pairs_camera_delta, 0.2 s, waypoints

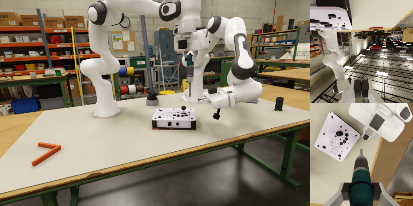R 160 -202 784, 6 96 29, 48 23 -85, 34. L 226 -8 849, -98 19 10, -5 25 -97, 2. Camera 1172, -5 -96 -29

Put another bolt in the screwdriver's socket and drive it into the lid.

R: position x=+0 y=-1 z=+0 grip=-34 | L: position x=-28 y=+2 z=-4 rotation rx=+2.1 ry=-0.8 rz=-0.2 grip=-2
